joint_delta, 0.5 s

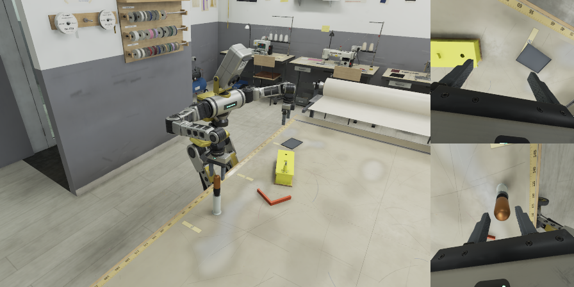R joints 109 65 -102 74 -84 98 -97, 472 -463 224, 0 1 -100, -97 -25 0, 50. L joints 98 67 -76 121 -76 106 -104, 351 271 248, 1 0 -100, -34 94 0, 108. Torso joints 355. Base. Camera 1244 -1223 982, -63 61 -48, 69 72 1

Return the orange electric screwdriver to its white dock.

R522488512481500536494500 B500500500
